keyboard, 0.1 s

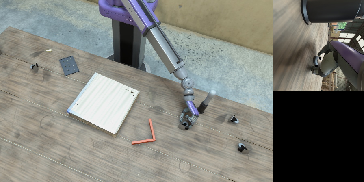R 350 1090 475, -44 66 -60, 77 -7 -64, 26, tips 15 17 122, 15 78 123, 6 37 86, -9 32 78, -19 32 70. Base. Camera 1107, 5 85 53, 100 -5 0

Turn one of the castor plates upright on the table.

> x5 thumb 0 3 0 index 0 -3 0
